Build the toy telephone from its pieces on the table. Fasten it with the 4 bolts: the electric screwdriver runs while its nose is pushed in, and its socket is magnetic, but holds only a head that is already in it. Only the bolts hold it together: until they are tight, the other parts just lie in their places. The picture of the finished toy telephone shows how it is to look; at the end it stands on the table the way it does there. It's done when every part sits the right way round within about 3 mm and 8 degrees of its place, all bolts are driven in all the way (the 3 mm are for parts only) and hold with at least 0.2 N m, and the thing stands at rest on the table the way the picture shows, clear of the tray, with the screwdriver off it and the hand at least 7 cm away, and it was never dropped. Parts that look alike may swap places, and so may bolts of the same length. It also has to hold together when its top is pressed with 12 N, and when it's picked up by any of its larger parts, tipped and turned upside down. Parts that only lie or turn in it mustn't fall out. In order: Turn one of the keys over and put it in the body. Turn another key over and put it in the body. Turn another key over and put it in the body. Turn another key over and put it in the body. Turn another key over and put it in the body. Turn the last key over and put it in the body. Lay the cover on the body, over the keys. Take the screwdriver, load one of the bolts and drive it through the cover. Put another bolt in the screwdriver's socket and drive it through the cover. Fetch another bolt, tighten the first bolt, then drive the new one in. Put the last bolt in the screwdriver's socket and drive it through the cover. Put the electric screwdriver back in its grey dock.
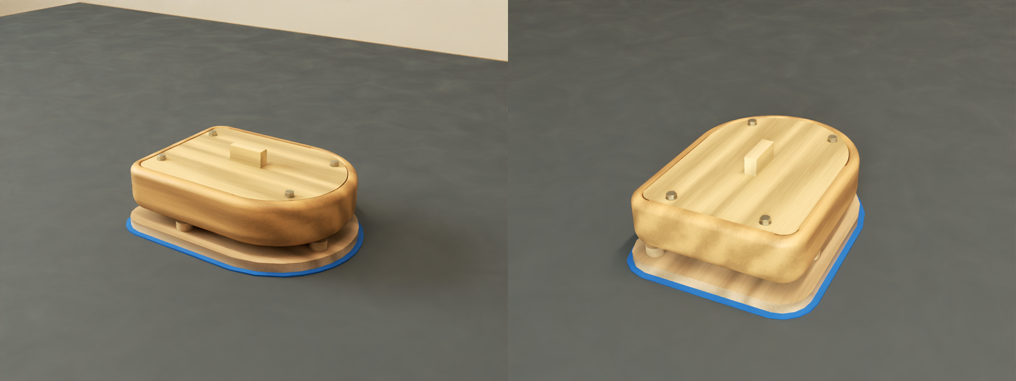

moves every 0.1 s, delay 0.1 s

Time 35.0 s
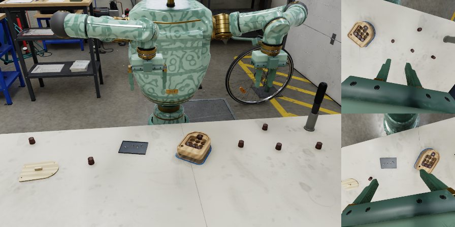C532 R482624490500600500599500512110e410563498 L588618484500600500599500511038e629563544

R501530500 L492544503
R500519500 L491543503
R500510500 L490542503
L489542504
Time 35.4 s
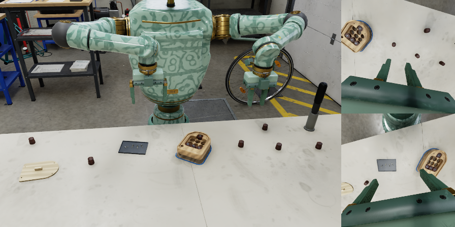C532 R482636490500600500599500512110e411571496 L584638485500600500599500511038e629572542

L491543503
L492544503
L492541502
L494536501
